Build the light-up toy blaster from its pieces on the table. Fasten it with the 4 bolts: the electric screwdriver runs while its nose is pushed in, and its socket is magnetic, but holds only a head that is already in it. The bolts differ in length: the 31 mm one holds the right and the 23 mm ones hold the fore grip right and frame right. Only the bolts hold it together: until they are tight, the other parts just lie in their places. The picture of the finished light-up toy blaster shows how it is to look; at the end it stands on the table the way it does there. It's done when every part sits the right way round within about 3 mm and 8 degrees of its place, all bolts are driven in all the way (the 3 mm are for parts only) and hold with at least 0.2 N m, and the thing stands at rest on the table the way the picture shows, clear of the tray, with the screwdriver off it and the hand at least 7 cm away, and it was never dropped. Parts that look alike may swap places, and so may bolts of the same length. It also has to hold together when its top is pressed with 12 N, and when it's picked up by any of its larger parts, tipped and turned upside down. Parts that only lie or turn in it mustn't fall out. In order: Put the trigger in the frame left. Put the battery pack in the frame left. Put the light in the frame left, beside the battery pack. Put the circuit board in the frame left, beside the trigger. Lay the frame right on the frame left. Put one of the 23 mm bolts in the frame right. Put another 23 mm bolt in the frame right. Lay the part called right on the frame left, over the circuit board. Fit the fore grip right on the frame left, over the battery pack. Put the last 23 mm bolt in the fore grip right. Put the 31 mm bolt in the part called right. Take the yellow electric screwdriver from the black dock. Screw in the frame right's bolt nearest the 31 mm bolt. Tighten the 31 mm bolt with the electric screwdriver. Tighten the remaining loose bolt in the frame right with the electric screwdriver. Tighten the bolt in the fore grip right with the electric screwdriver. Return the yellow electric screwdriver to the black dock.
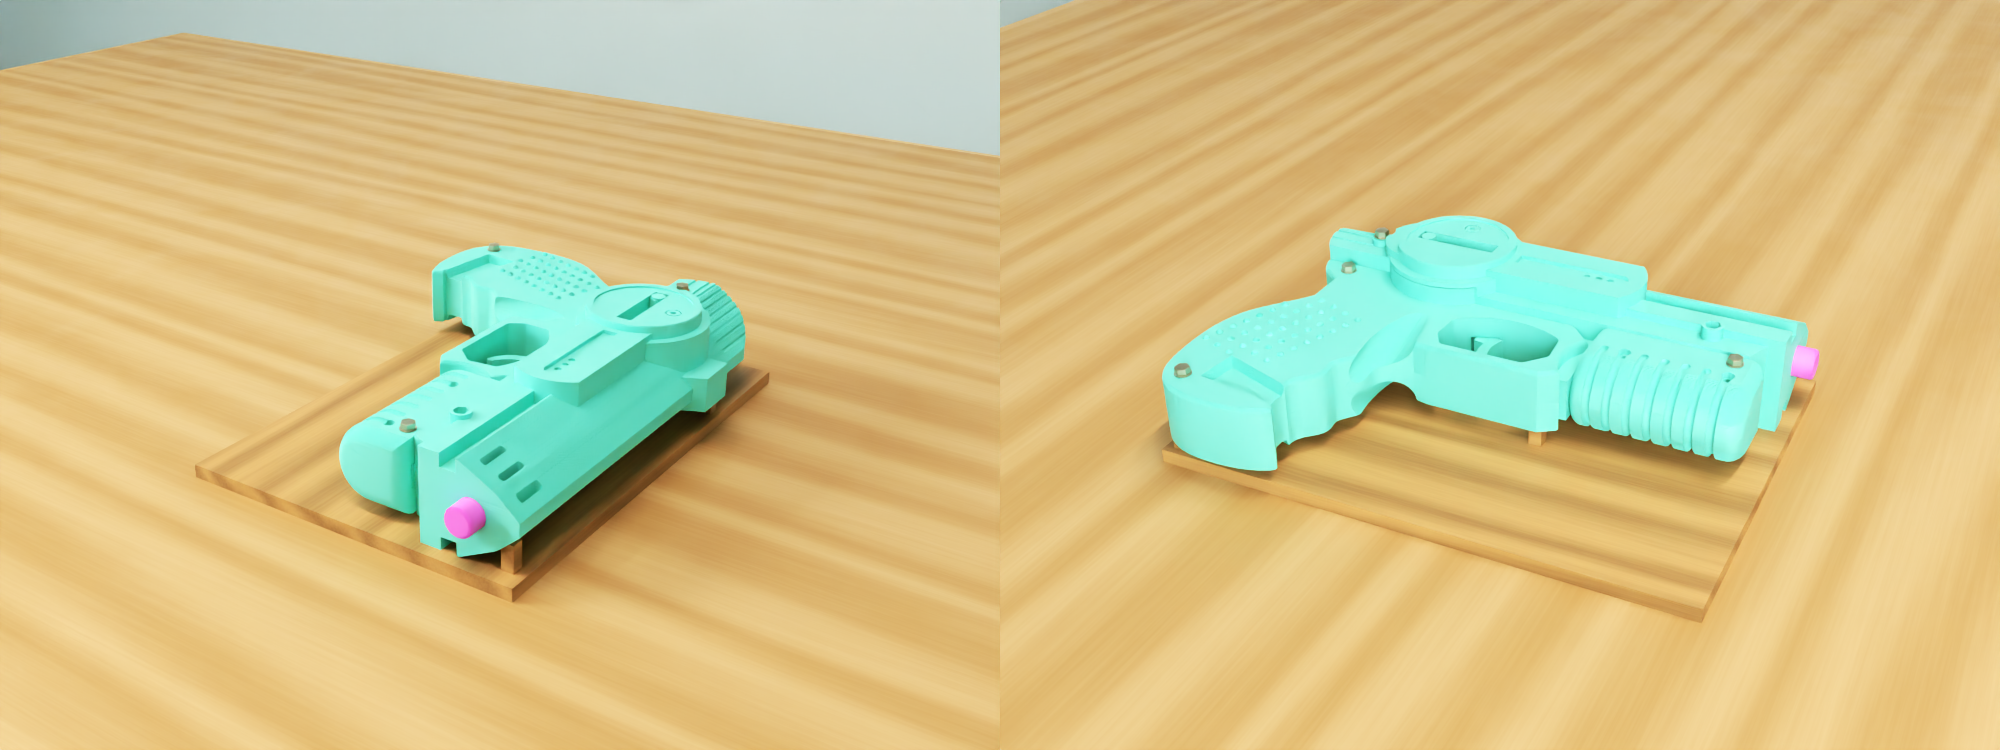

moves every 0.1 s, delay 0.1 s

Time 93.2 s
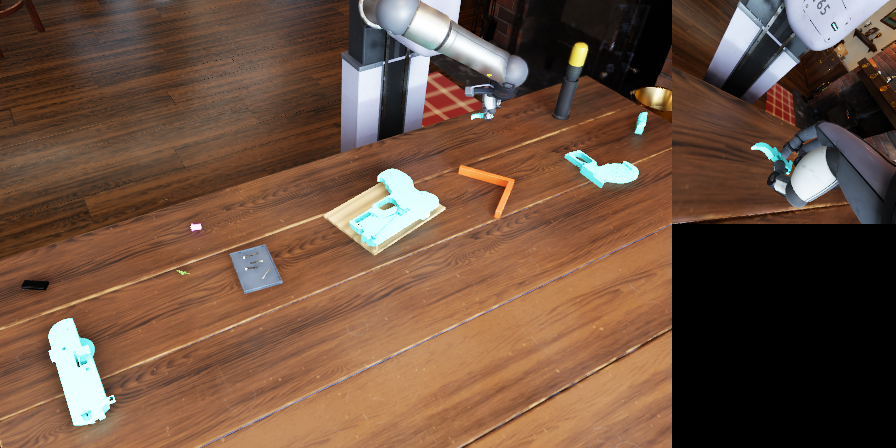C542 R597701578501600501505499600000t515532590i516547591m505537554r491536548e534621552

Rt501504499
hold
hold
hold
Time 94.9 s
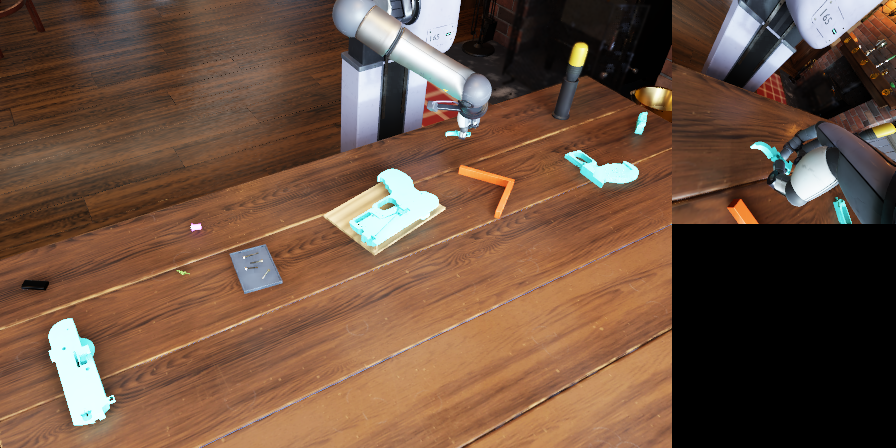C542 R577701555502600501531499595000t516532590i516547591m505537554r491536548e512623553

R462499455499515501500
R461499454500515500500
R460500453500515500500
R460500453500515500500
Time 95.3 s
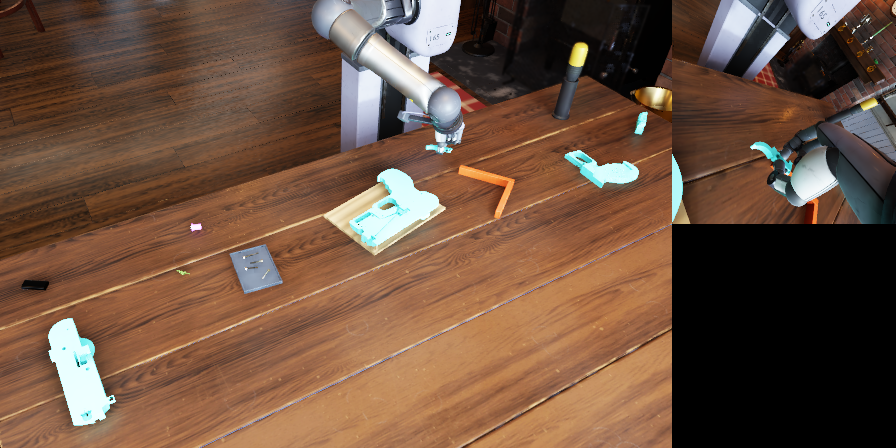C542 R564701539502600500548499588000t516532590i516547591m505537554r491536548e502626556

R460500454500515501500
R461500454500515501500
R462501454499515501500
R464505457499515501500
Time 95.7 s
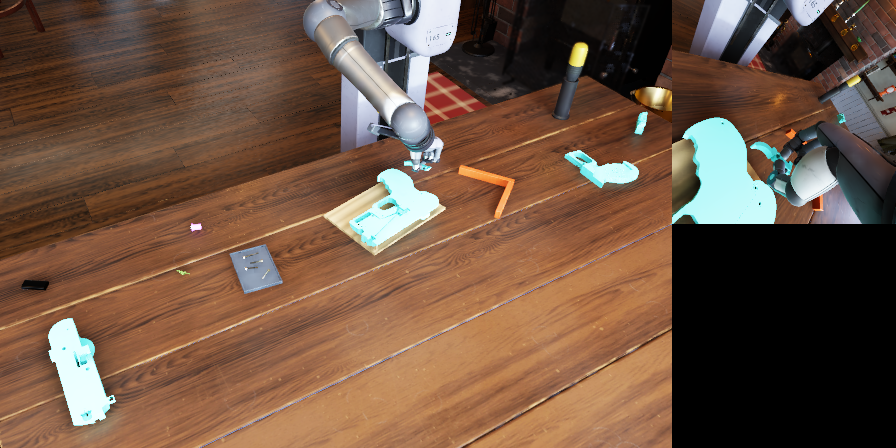C542 R549701522502600501564498577000t516532590i516547591m505537554r491536548e497629558

R467509462499513501500i500497499
R475516472500510501500
R484520481499506500500
R493520490499503500500
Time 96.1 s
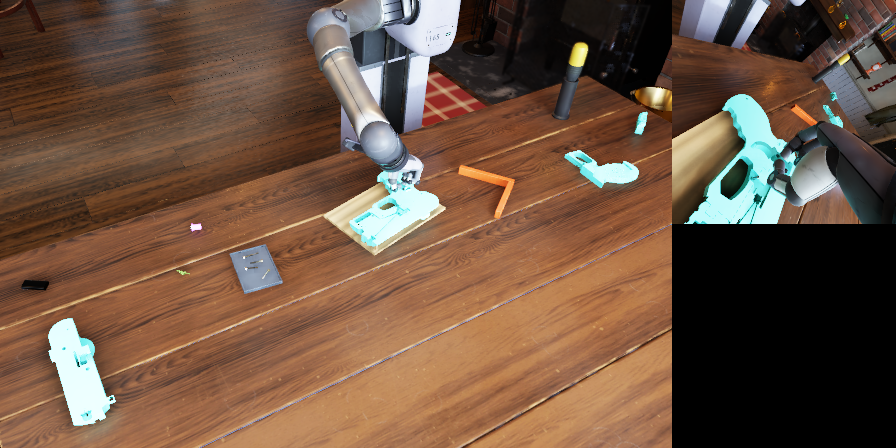C542 R538705509501600501575499567000t516532590i516547591m505537554r491536548e499633556

R498517496
R500511500
hold
hold
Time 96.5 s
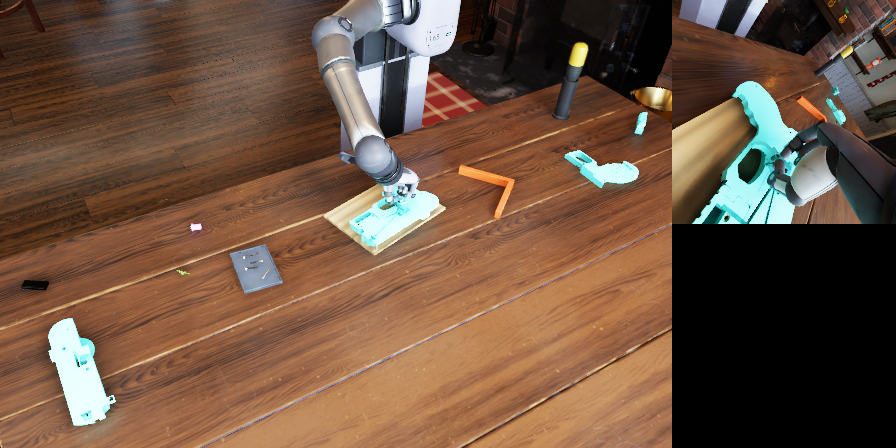C542 R537711507501600500576499565000t516532591i516547591m505537554r491536548e502637554

R501499501
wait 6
Rt500503498
hold
hold
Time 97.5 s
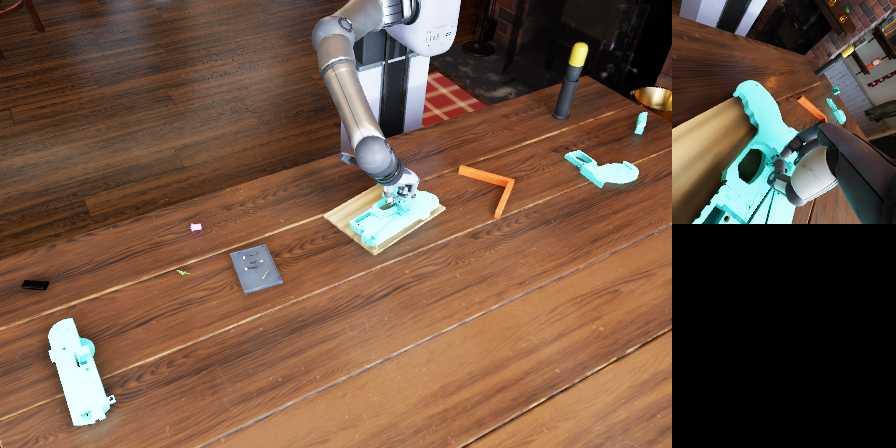C542 R537711507501600500576499565000t516532590i516547591m505537554r491536548e502637554

Rt500504498i501496498
hold
hold
hold
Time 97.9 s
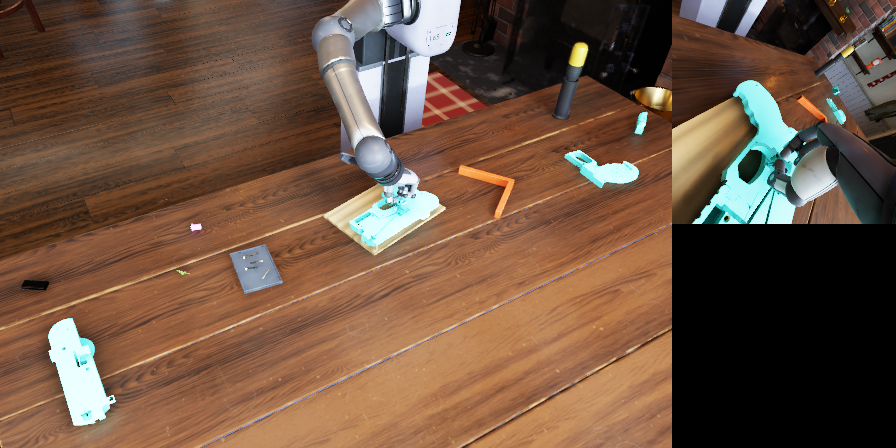C542 R537711507501600500576499565000t515532590i516547591m505537554r491536548e502637554

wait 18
R501499500502499500500
R502498498505499499500
R503498497507498498500
R503498497507498498500
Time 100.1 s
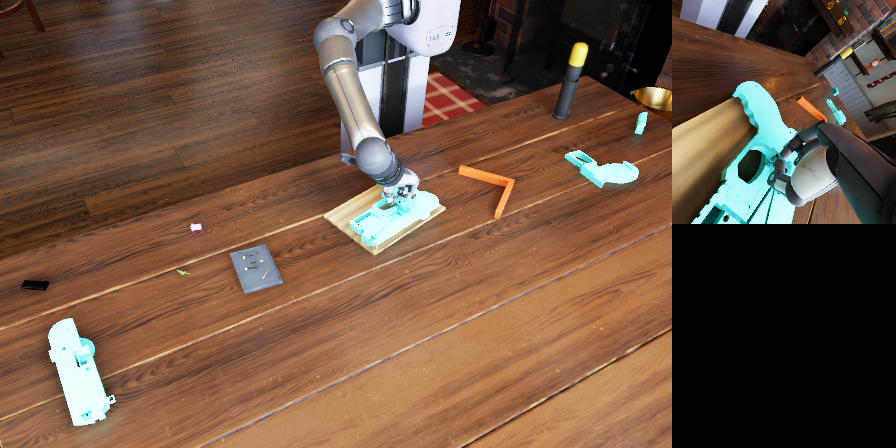C542 R537711507502600502575497566000t515532590i516547591m505537554r491536548e503638553

R503498499506498498500
R502498500504499499500
R502499500503499499500
R501499500503499499500
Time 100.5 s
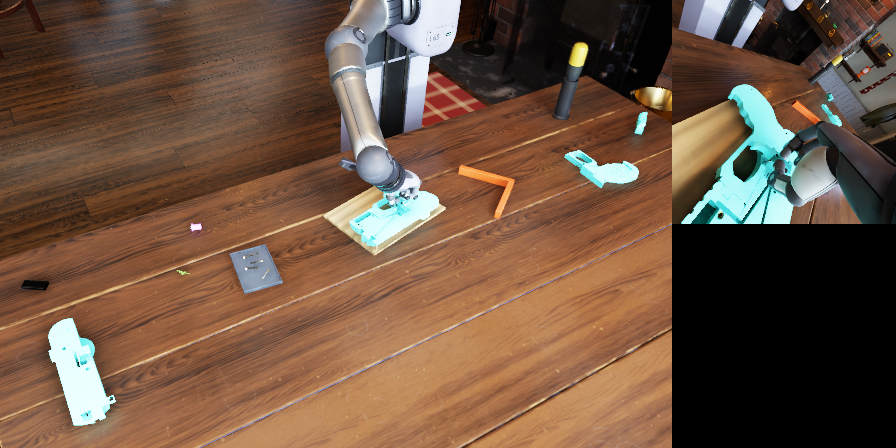C542 R538711506504599510574490567000t515532590i516547591m505537554r491536548e509641551

R501499500
hold
hold
hold
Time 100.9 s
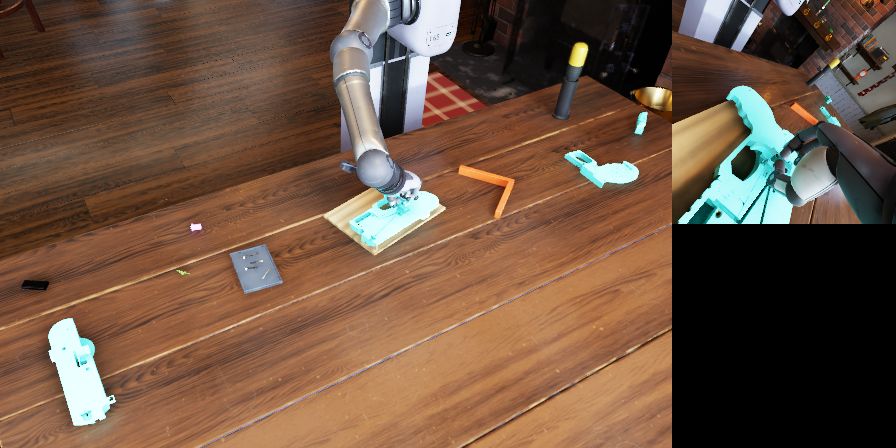C542 R539710506505599513573488567000t515532590i516547591m505537554r491536548e511643550

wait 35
R500500501500501500500
R500502501501503499500
R500504501502504499500
R501504501
R501503500
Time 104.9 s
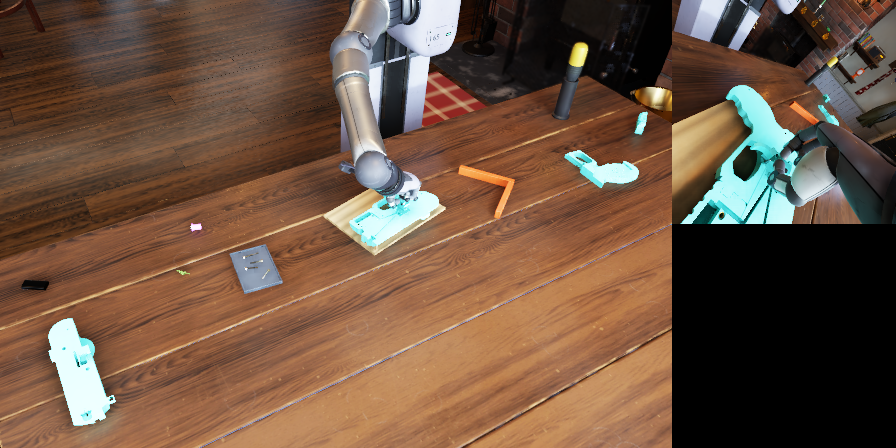C542 R538711506506599514575486565000t515532590i516547591m505537554r491536548e511644550

R501503501
R501503501
R501503501
R501503501
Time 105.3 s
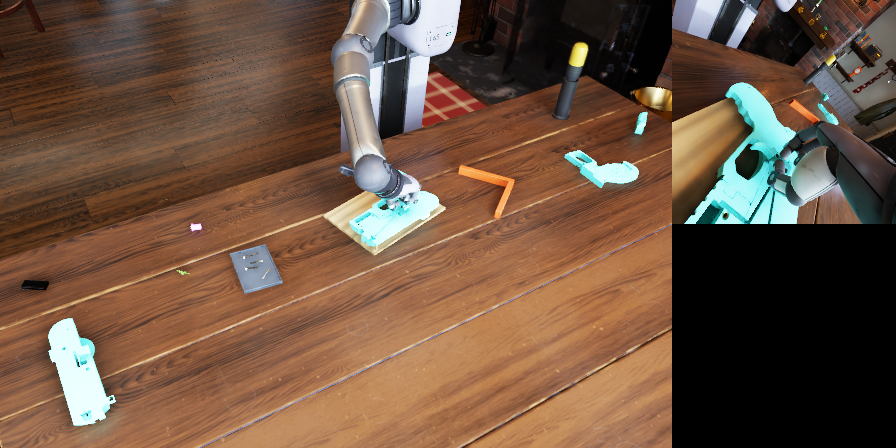C542 R539713506506599514575486564000t515532590i516547591m505537554r491536548e512645550

R501502501
R501502501
R501502501
R501502501
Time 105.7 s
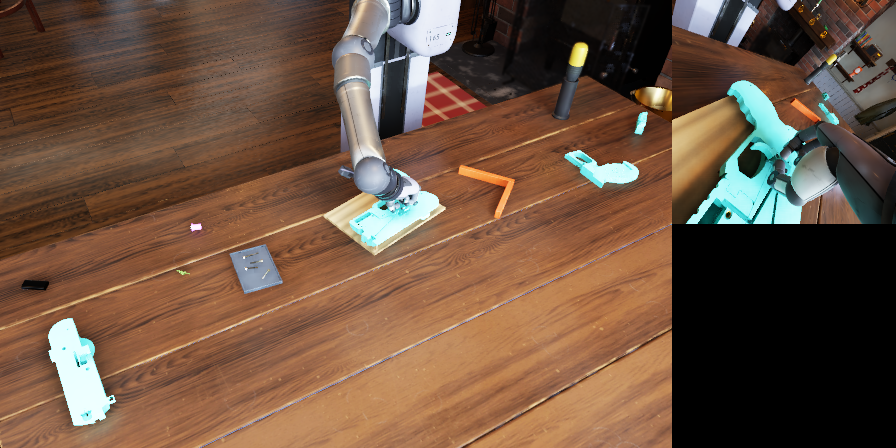C542 R539714506506599514575486564000t515532590i516547591m505537554r491536548e512646550

R501503501
R501503501
R501499501
hold
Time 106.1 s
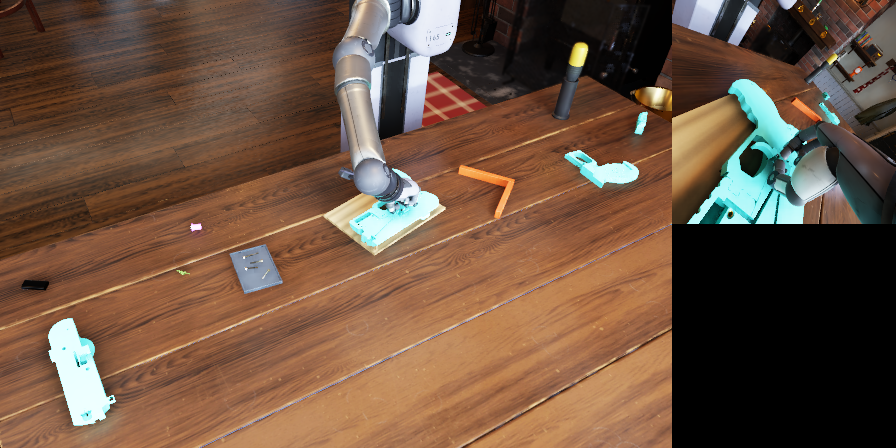C542 R539715506506599514575486564000t516532590i516547591m505537554r491536548e513647549

hold
hold
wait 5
Rt500502499i500498499
R501498501t500500499i500499500
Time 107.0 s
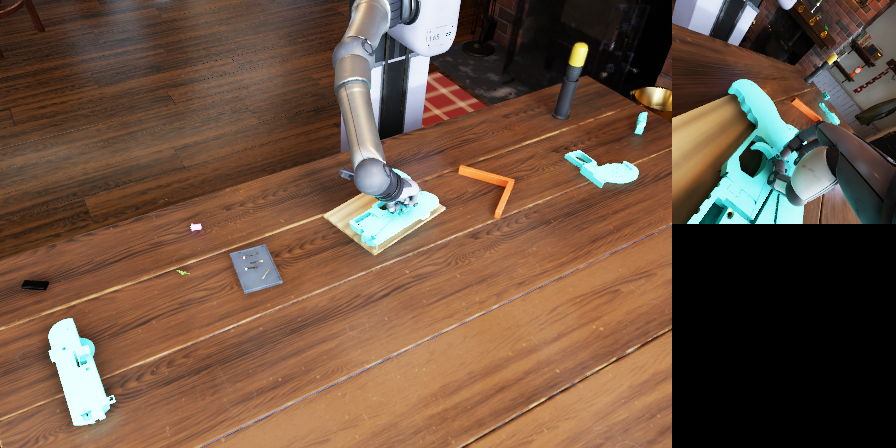C542 R539715506506599514575486564000t515532590i516547591m505537554r491536548e513647549

Rt500498500i500502500
Rt500497500i500503500
R500499501t500496500i500505500
Rt500495500i499505500m500500502r500499502
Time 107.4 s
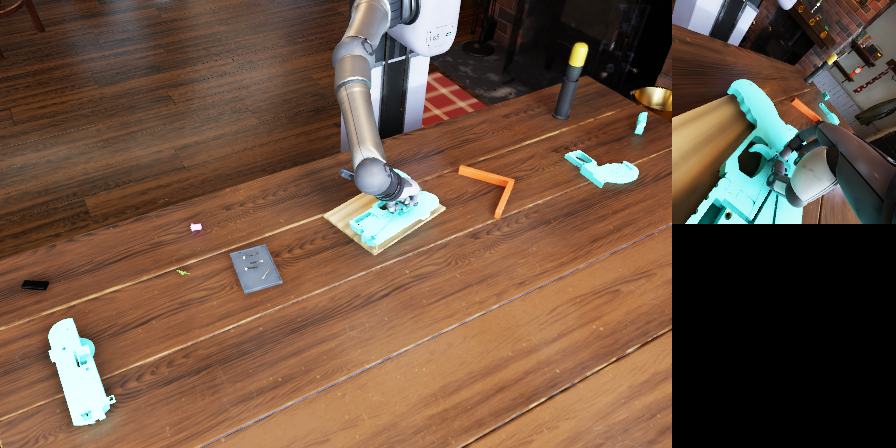C542 R539715506506599514575486564000t515530590i516548591m505537554r491536548e512646549

Ri499504500m500499504r500499504
Rt499498500m500500505r500499505
Rt499499500m500500505r500499504
Rm500500504r500499503
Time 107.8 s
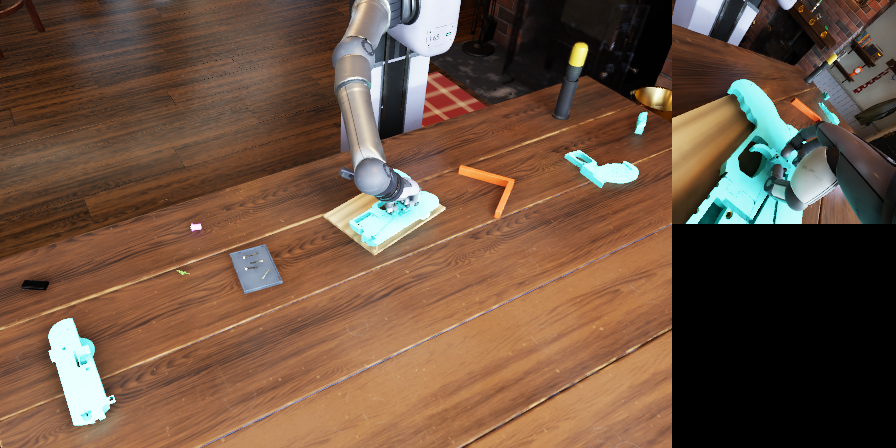C542 R539715506506599514575486564007t515526590i515553591m505537558r491534552e512646549

hold
Rr500500501
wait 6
R500497501
R501492501
R501486500
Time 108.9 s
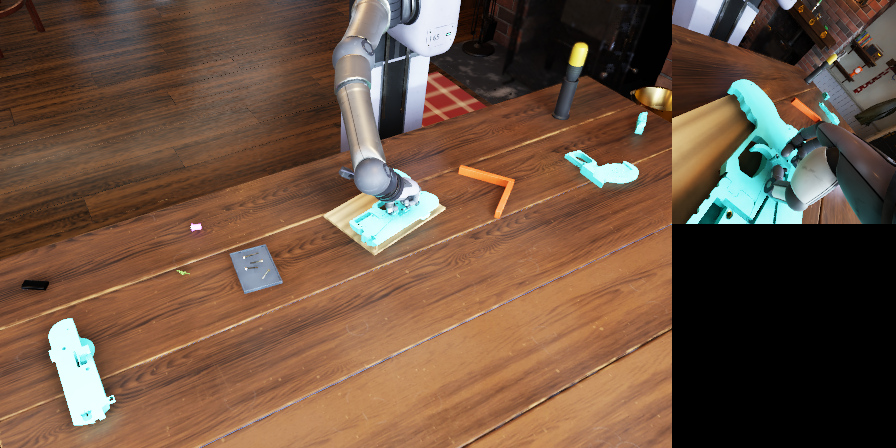C542 R539714506506599514575486564007t515525590i515554591m505537562r491534555e512646550

R503480497
R505477492
R507476487
R508477485
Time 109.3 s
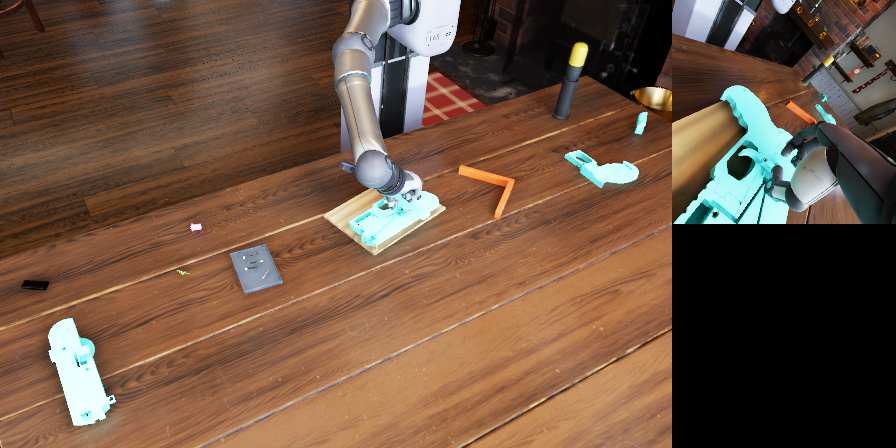C542 R539709505506599514575486564007t514525590i515554591m505537562r491534555e513644549

R508481486
R506487492e542534498
R504493498
hold
